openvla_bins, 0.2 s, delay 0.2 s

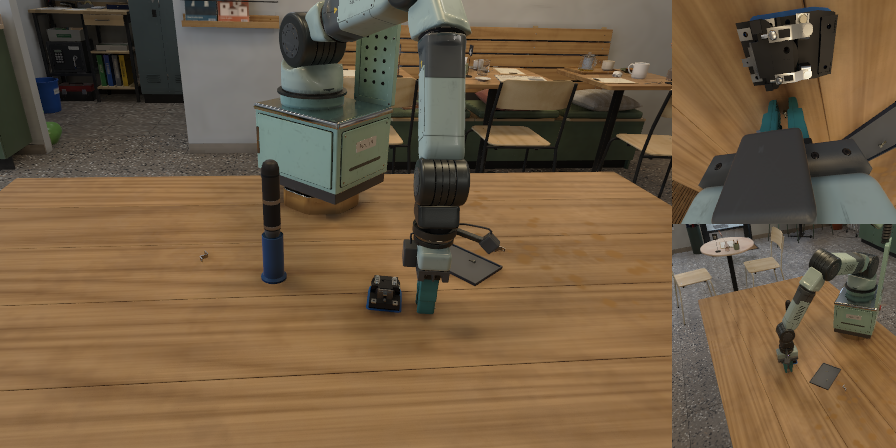R 153 135 841, -2 89 46, 7 -45 89, 15. Camera 508, 3 -89 -45

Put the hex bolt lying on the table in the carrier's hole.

128 128 128 128 128 128 0
